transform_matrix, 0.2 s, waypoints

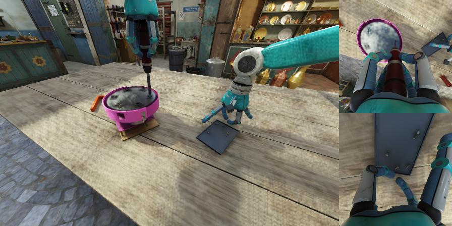R 522 -169 34, 0 0 -100, 97 26 0, 7, tips 0 -11 111, 96 0 109, 0 10 111, -94 0 110. L 526 126 265, -1 1 -100, 75 -66 -1, 23, tips 0 18 122, 19 0 122, 0 -18 122, -16 0 122. Base. Head 7 37. Camera 163 11 321, 80 10 -60, 13 -99 0
right matrix: -0.258 0.966 0.002 0.522 0.966 0.258 -0.004 -0.169 -0.004 0.001 -1.000 0.034; gripper: 0.007; thumb: 0.000 -0.011 0.111; index: 0.096 0.000 0.109; middle: 0.000 0.010 0.111; ring: -0.094 0.000 0.110
left matrix: 0.658 0.753 -0.011 0.526 0.753 -0.658 0.007 0.126 -0.002 -0.012 -1.000 0.265; gripper: 0.023; thumb: 0.000 0.018 0.122; index: 0.019 0.000 0.122; middle: 0.000 -0.018 0.122; ring: -0.016 0.000 0.122
base: 0.000 0.000 0.000
head: 0.126 0.640

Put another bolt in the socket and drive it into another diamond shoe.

right thumb: 0.000 -0.010 0.112; index: 0.096 0.000 0.108; ring: -0.097 0.000 0.108
left matrix: 0.658 0.753 -0.013 0.527 0.753 -0.658 0.007 0.126 -0.003 -0.015 -1.000 0.260; gripper: 0.008; thumb: 0.002 -0.004 0.108; index: -0.016 -0.002 0.097; middle: 0.007 0.016 0.097; ring: 0.013 -0.002 0.102
head: 0.124 0.640
